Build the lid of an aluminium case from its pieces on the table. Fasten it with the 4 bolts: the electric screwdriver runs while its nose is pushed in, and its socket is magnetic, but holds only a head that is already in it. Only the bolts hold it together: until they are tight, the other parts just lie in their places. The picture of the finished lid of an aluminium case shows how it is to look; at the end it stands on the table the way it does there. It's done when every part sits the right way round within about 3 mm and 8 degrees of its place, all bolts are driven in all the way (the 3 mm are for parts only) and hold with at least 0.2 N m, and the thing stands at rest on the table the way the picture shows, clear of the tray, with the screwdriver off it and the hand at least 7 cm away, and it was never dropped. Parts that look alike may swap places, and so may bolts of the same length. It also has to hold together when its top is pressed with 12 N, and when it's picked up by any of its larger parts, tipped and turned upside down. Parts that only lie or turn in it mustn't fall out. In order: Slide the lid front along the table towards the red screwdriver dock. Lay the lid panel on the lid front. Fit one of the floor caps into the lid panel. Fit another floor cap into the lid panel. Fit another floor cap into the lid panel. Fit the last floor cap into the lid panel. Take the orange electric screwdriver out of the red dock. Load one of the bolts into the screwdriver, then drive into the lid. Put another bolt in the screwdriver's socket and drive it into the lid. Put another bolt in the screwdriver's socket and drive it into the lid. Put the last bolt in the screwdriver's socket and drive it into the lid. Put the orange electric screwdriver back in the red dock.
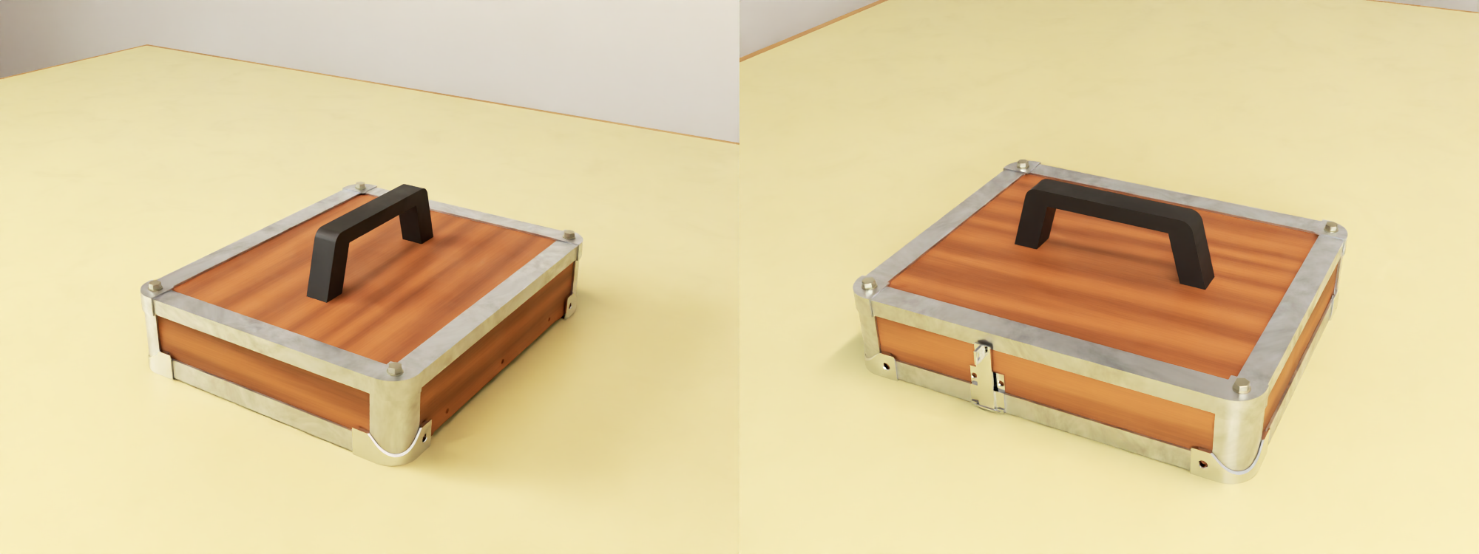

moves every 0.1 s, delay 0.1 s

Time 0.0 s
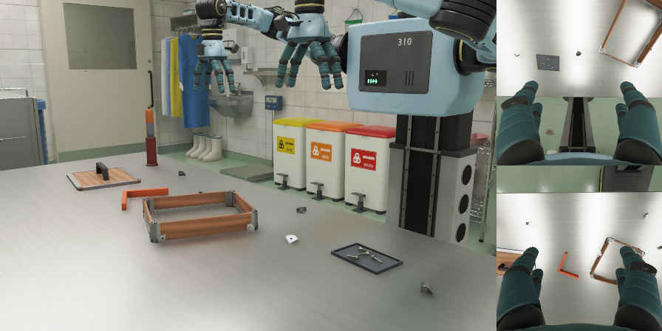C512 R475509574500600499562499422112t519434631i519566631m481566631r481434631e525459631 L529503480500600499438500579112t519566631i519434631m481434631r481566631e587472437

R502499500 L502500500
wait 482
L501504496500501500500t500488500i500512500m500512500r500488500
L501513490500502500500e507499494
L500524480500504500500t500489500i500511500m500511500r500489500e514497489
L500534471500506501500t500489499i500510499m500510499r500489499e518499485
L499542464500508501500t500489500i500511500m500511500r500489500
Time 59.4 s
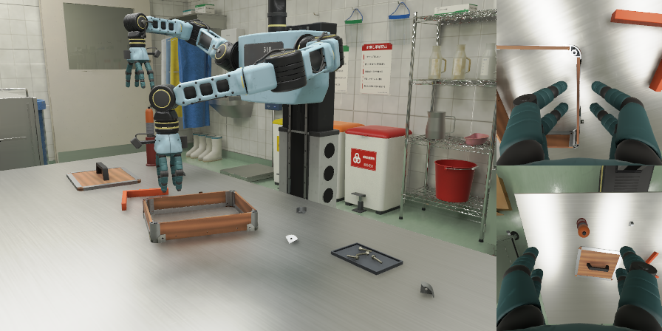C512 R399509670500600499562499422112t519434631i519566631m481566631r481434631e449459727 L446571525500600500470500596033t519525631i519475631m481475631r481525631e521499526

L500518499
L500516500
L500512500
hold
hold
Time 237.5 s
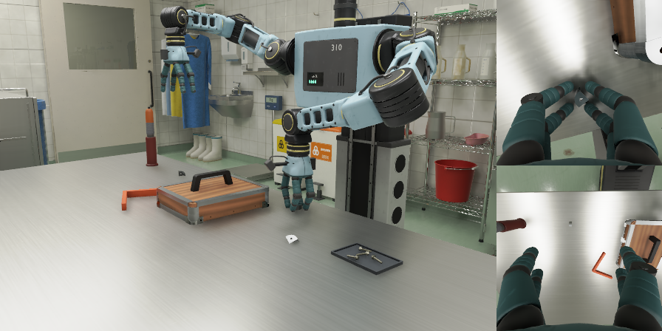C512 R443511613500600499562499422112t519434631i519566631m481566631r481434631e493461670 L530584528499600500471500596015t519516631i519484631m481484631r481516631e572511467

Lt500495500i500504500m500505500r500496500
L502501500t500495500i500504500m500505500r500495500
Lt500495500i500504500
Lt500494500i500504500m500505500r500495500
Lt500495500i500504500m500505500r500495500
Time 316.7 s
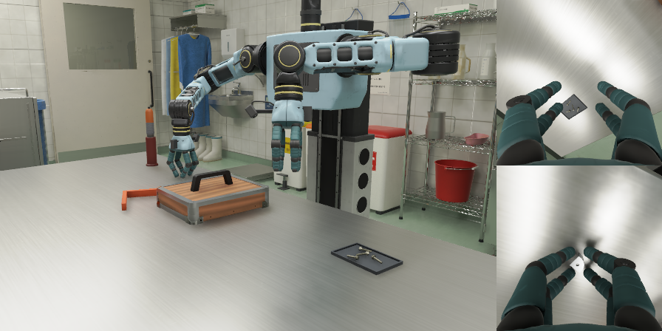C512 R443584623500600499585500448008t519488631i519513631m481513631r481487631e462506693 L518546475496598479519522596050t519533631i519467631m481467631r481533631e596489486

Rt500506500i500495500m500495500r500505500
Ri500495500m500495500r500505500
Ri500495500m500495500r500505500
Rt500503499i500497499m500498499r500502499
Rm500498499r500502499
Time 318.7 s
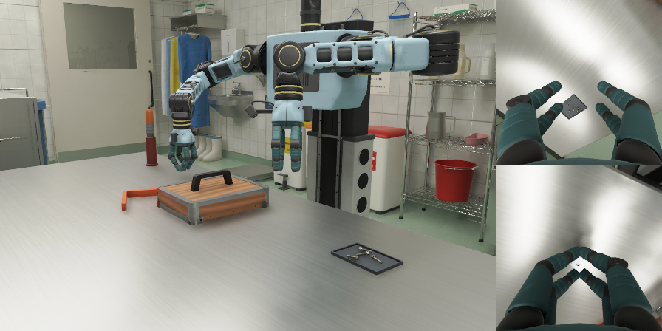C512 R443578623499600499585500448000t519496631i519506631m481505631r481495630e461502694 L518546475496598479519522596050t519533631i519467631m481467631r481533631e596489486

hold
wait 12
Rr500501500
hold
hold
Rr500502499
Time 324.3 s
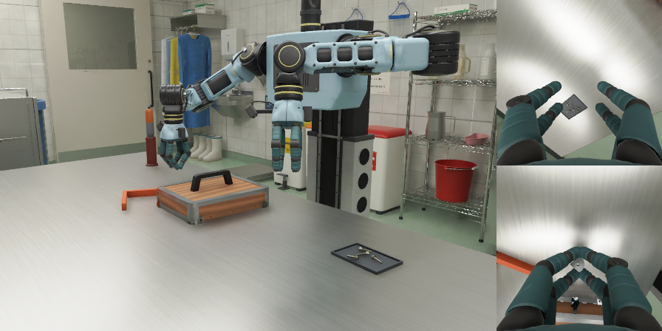C512 R440570593500600500568500573000t519497631i519506631m481505631r481495631e453523667 L518546474496598479519522596050t519533631i519467631m481467631r481533631e596489486

R499493482500476500500
R500493482500476500500
R500494482499476500500
R500495482499476500500
R500495482499476501500
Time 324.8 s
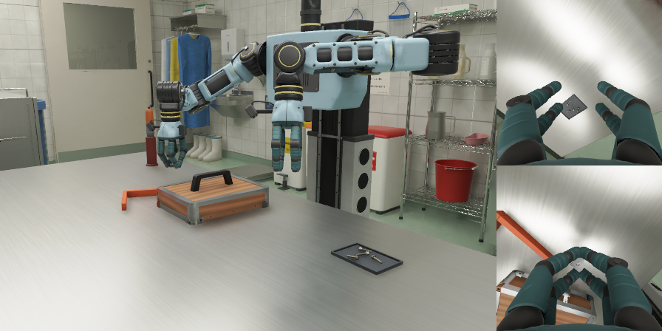C512 R440567585501600501539499592000t519497631i519506631m481505631r481495631e450523659 L518546474496598479519522596050t519533631i519467631m481467631r481533631e596489486

R500495482500476501500
R500495482500476500500
R500494482500476500500
R500494483499476500500
R501494484499476500500
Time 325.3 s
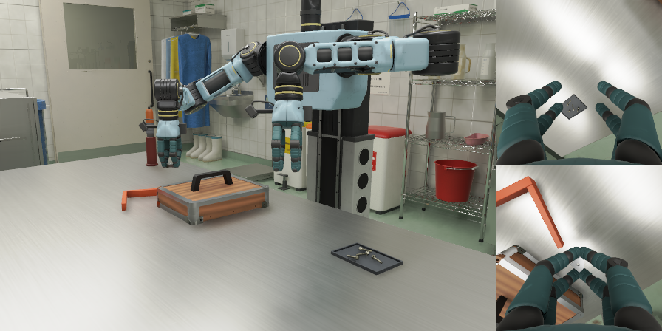C512 R439565577501600501504499600000t519497631i519506631m481505631r481495631e449522651 L518546474496598479519522596050t519533631i519467631m481467631r481533631e596489486

R501494484499476500500
R500494482500476500500
R499494482500476501500
R499494481500476501500
R498493483499476500500
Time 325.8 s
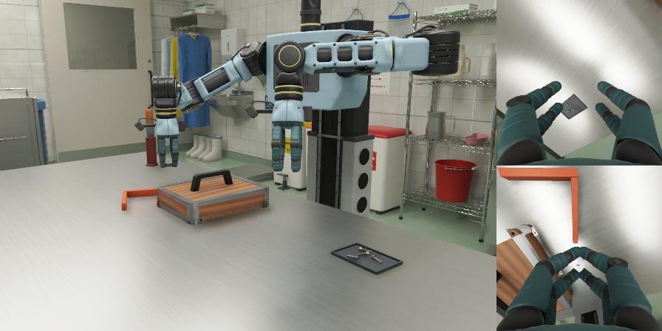C512 R439563569500600501468499595000t519497631i519506631m481505631r481495631e447520643 L518546474496598479519522596050t519533631i519467631m481467631r481533631e596489486

R498493484499476500500
R498494484499476500500
R498494484499476500500
R499494484500476500500
R499493484500476501500
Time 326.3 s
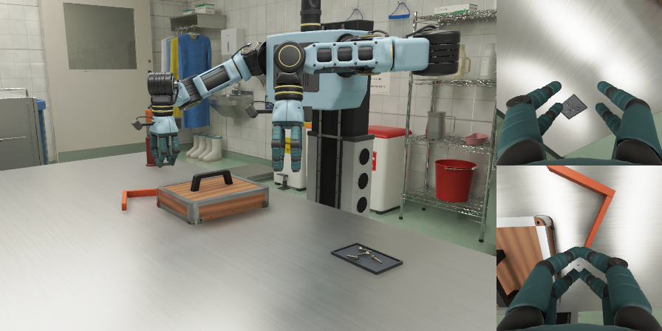C512 R438561561500600501437499577000t519497631i519506631m481505631r481495631e446517636 L518546474496598479519522596050t519533631i519467631m481467631r481533631e596489486

R499493483500476501500
R499494483499476500500
R499494483499476500500
R500495483499476500500
R500495483500476500500
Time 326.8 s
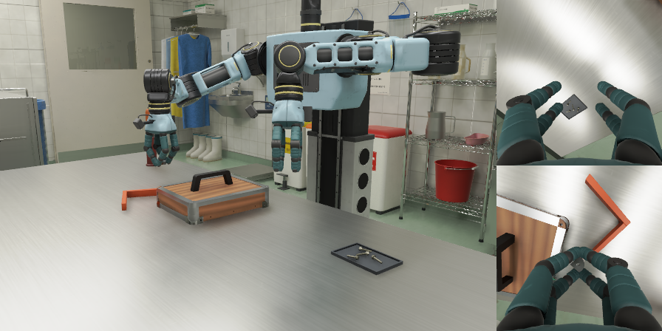C512 R437558553500600501413499550000t519497631i519506631m481505631r481495631e446513629 L518546474496598479519522596050t519533631i519467631m481467631r481533631e597489486

R501495483500477500500
R500494484499478501500
R500495486499479501500
R499496488499482500500
R499497491500486500500
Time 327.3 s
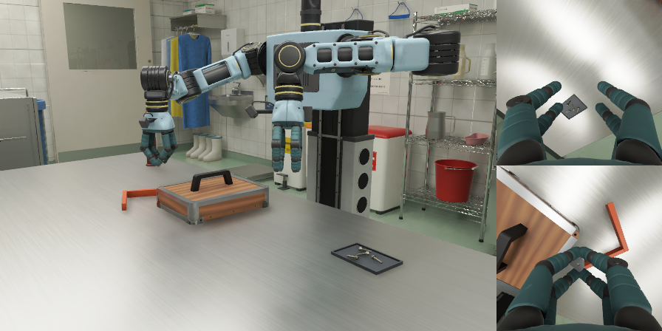C512 R437556546499600501402499519000t519497631i519506631m481505631r481495631e447510622 L518546474496598479519522596050t519533631i519467631m481467631r481533631e597489486

Rm501499500
hold
hold
hold
Rm501498499
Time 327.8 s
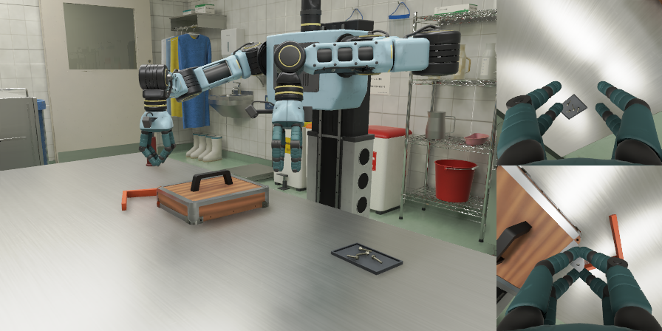C512 R437556544499600501400499510000t519497631i519506631m481506631r481495631e448509620 L518546474496598479519522596050t519533631i519467631m481467631r481533631e597489486

Ri501497499m501498499r501502499
Ri501497499m501498499r501502499
hold
Ri501498499r501501500
Ri501498499r501501500
Ri501498499r501501500
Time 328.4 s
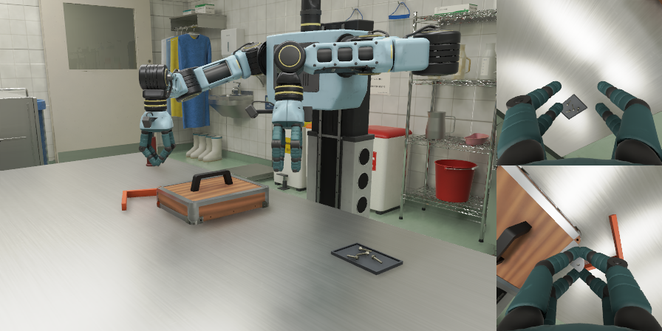C512 R437556544499600501400499510000t519497631i519506631m481505631r481494631e448509620 L518546474496598479519522596050t519533631i519467631m481467631r481533631e597489486

Ri501498499m501499499r501502499
Ri501498499r501502499
Ri501498499r501502499
Ri501498499r501502499
Ri501498499m501498500r501502499
Ri501498499m501498500r501502499
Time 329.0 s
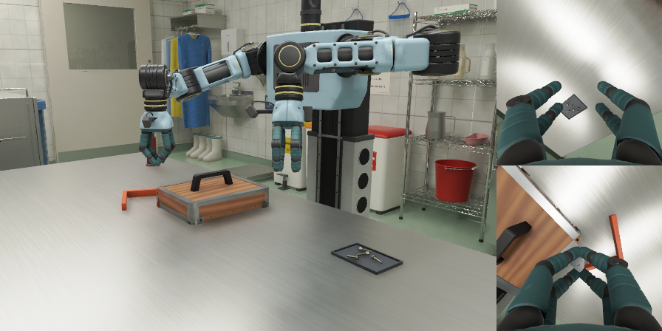C512 R437556544499600501400499510000t519497631i519506631m481506630r481495631e448509620 L518546474496598479519522596050t519533631i519467631m481467631r481533631e597489486

R500504500i501498499m501498500
R499511497i501498499m501498499
R499518494i501498499m501498499
R500522493500501500500i501498499
R501521494i501498499m501499499r501501499
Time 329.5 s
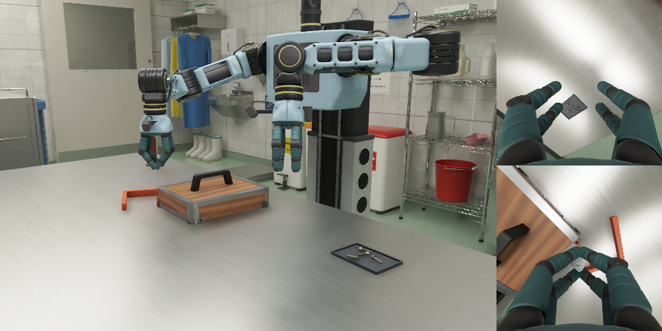C512 R436560542500600501400499510000t519497631i519506631m481505631r481495631e449510618 L518546474496598479519522596050t519533631i519467631m481467631r481533631e597489486

R501518496i501498499m501499499
R501513497i501498499m501499499
R501511499
R500509500i501498499m501498500r501502500
R500509500i501498499m501498500r501502500
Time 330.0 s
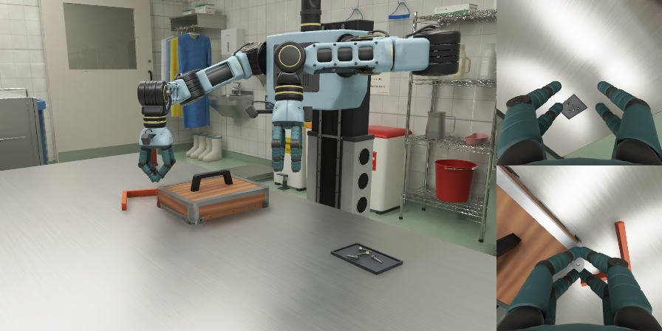C512 R437567540499600501401499511000t519497631i519506631m481506630r481495630e451512616 L518546474496598479519522596050t519533631i519467631m481467631r481533631e597489486

R499507500i501498499
R500505501i501498499m501498499r501502499
Ri501498499m501498499r501502499
Ri501498499m501499499r501502499
Ri501498499m501499499r501501499
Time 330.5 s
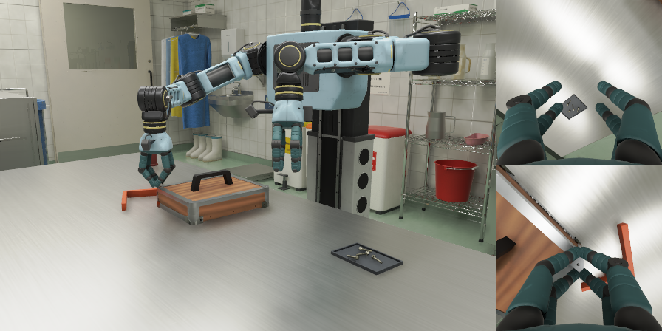C512 R436570540499600501401499511000t519497631i519506631m481505631r481495631e451513616 L518546474496598479519522596050t519533631i519467631m481467631r481533631e597489486

Ri501498499m501499499r501501499
Ri501498499m501498499
Ri501498499
Rm501498500r501502500
Rm501498500r501502500
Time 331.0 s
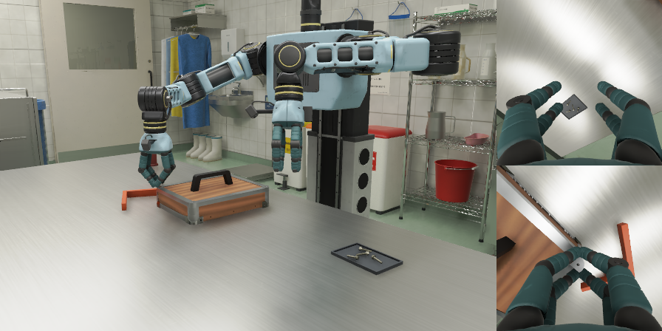C512 R436570540499600501401499511000t519497631i519506630m481505630r481494630e451513616 L518546474496598479519522596050t519533631i519467631m481467631r481533631e597489486

Rm501498500r501502500
Rm501498499r501502499
Rm501498499r501502499
Rm501499499r501502499
Rm501499499r501501499
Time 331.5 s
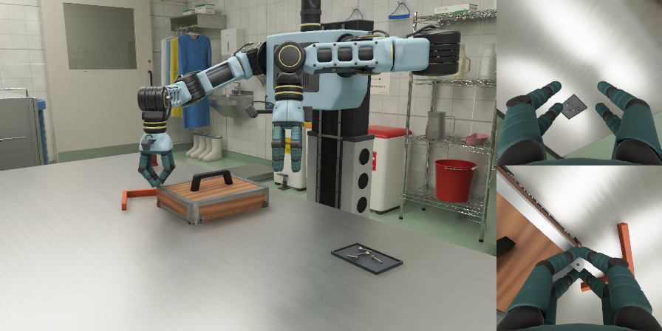C512 R436570540499600501401499511000t519497631i519506630m481505631r481495631e451513616 L518546474496598479519522596050t519533631i519467631m481467631r481533631e597489486

Rm501499499r501502499
Rm501498499r501502499
Rm501498499r501502499
R500500501r501502499
R500501501i501498500m501498500r501502500
Ri501498500m501498500r501501500
Rm501498499r501502499
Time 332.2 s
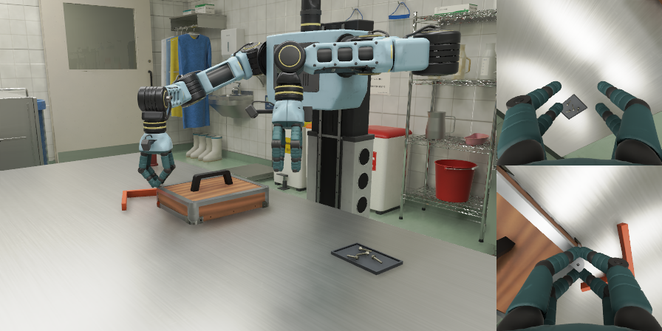C512 R436570540499600501401499511000t519497631i519506631m481505631r481495631e452513616 L518546474496598479519522596050t519533631i519467631m481467631r481533631e597489486

Ri501498499m501498499r501502499
Ri501498499m501498499r501502499
Ri501498499m501499499r501501499
Ri501498499m501499499r501501499
Ri501498499m501499499r501502499
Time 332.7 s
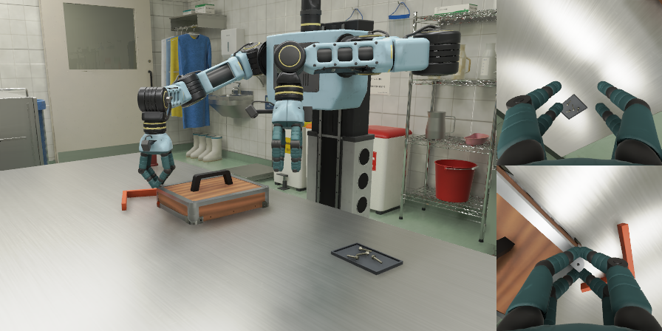C512 R436570540499600501401499511000t519497631i519506631m481505630r481494630e452513616 L518546474496598479519522596050t519533631i519467631m481467631r481533631e597489486

Ri501498499r501502499
Ri501498499
Ri501498499
Ri501498499m501498500r501502500
Ri501498499m501498500r501502500
Ri501498499
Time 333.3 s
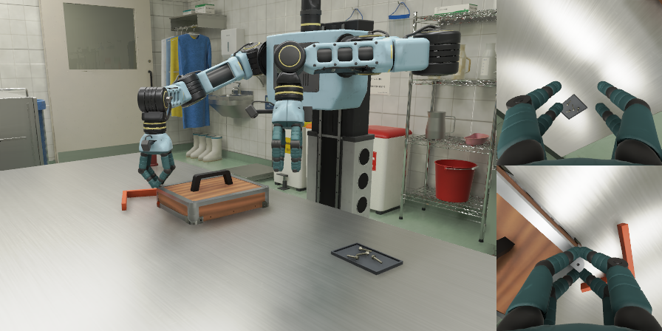C512 R436570540499600501401499511000t519497631i519506631m481506631r481495630e451513616 L518546474496598479519522596050t519533631i519467631m481467631r481533631e597489486

Ri501498499m501498499r501502499
Rt500501500i500499500m500499500r500501500
Rt500499500i500501500m500501500r500499500
Rt500497500i500503500m500503500r500497500
Rt500495500i500504500m500505500r500495500
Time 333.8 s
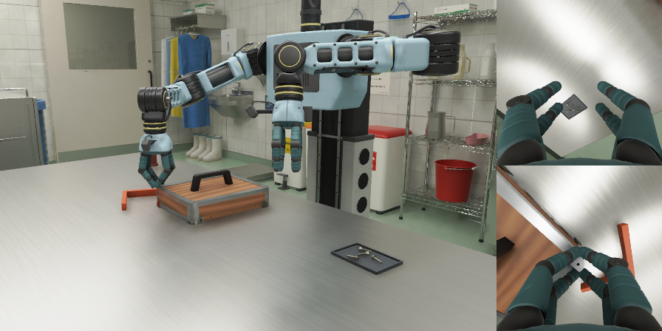C512 R436570540499600501401499511000t519495631i519507631m481507631r481494631e451513616 L518546474496598479519522596050t519533631i519467631m481467631r481533631e597489486

Rt500486500i500511500m500512500r500488500
Rt500477500i500522500m500522500r500478500
Rt500477500i500522500m500522500r500478500
hold
hold
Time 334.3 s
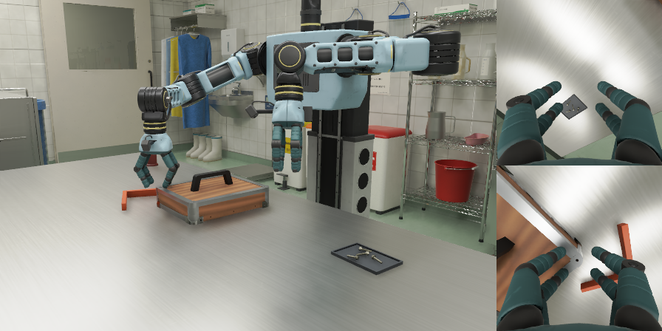C512 R436570540499600501401499511040t519471632i519528631m481528631r481472631e451513616 L518546474496598479519522596050t519533631i519467631m481467631r481533631e597489486

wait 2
Rr500499500
R500500499499500496500
R500501495498501491500
R500501491498501486500
R501501489497500483500
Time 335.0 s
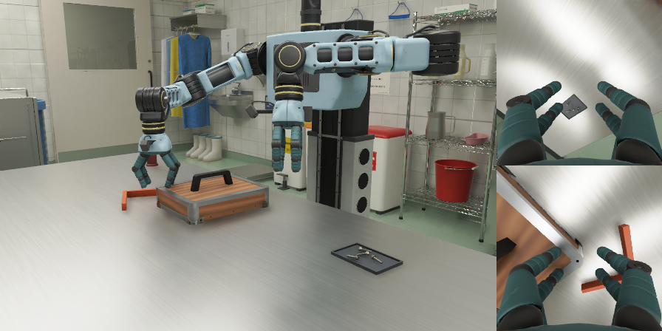C512 R436570539503600500401503511049t519467631i519533631m481533631r481467631e452513615 L518546474496598479519522596050t519533631i519467631m481467631r481533631e597489486

R503501491497500486500
R506503495498500491500
R507503498
R506503500
R505501500
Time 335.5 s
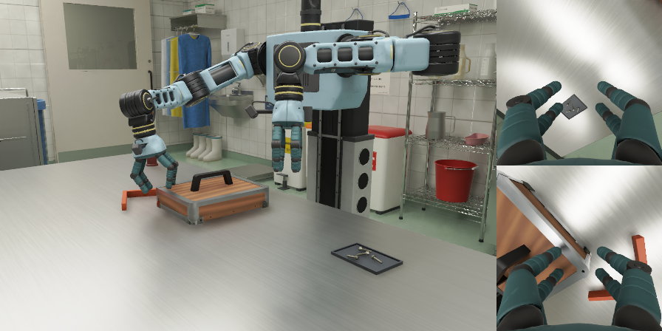C512 R438572535521598498403521511049t519467631i519533631m481533631r481467631e455512609 L518546474496598479519522596050t519533631i519467631m481467631r481533631e597489486

R504501500
R505500500
R505500501
R502500502
R497499502
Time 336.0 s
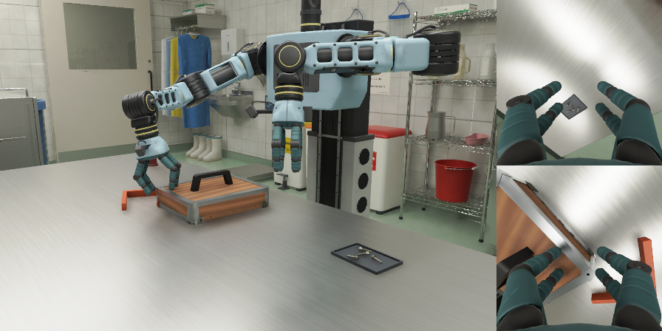C512 R440572535521598498403521511049t519467631i519533631m481533631r481467631e455513609 L518546474496598479519522596050t519533631i519467631m481467631r481533631e597489486

R494498503
R494495502
R496491503
R498487502
R500488502
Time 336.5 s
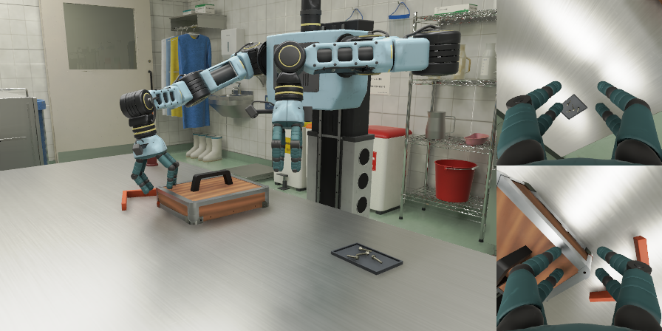C512 R438571535521598498403521511049t519467631i519533631m481533631r481467631e455512608 L518546474496598479519522596050t519533631i519467631m481467631r481533631e597489486

R500492502
hold
hold
hold
hold
hold
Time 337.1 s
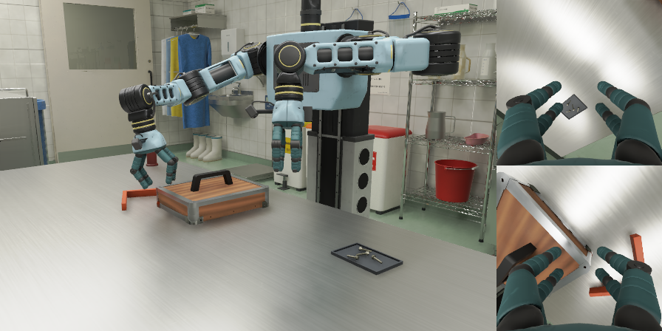C512 R438568535521598498403521511049t519467631i519533631m481533631r481467631e454511609 L518546474496598479519522596050t519533631i519467631m481467631r481533631e597489486

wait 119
L500498501e498496500
R501494501e504496497 L500494501
R501487501e503489497 L500486502e498484500
R501478502e502482498 L500478502e499477500
R500469502e501471498 L500469502e499468500
R500465502e502465498 L501465502e498465500
